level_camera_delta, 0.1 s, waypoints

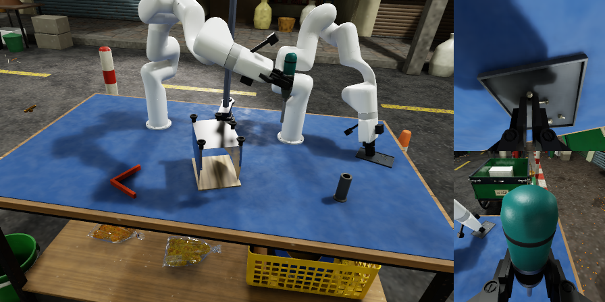R 179 287 867, 93 34 -15, -16 0 -99, 34. L 652 671 1116, 24 94 -24, 72 0 69, 6. Camera 705, 2 53 85, 100 -4 0

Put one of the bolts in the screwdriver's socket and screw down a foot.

R500499500500500500490 L501504500500500500502
